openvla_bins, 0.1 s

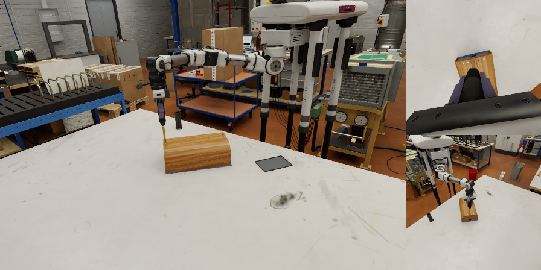R -187 -96 1161, 5 90 43, -15 -42 90, 31. Base. Camera 661, -5 -90 -42

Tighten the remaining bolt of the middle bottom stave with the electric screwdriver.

128 128 128 128 128 128 0 128 128 128
